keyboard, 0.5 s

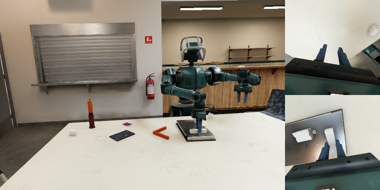R 340 409 987, 0 100 0, 2 0 -100, 22. L 746 297 1227, 0 100 1, -56 0 83, 37. Base. Camera 467, -1 18 98, 100 4 0

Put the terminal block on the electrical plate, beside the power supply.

R> d1 f3 x10
